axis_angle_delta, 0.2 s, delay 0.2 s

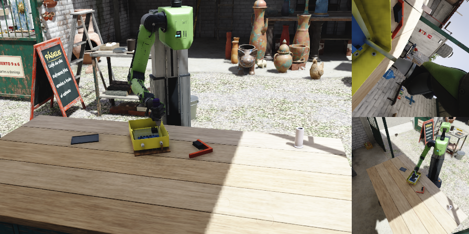R 591 -327 952, 80 -60 -6, 60 80 3, 0, tips 36 65 102, 19 34 73, 5 34 72, -9 31 67. Base. Camera 2179 -752 1590, -88 30 -37, 34 94 -3

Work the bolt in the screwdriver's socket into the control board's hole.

position: -1.2 -0.8 -1.2; rotation: 0.64 -0.66 0.39 5.2; thumb: -0.2 0.6 -0.3; index: 0.2 1.1 -1.9; middle: 0.1 1.1 -1.6; ring: -0.1 1.3 -1.3
base: 0.0 0.0 0.0
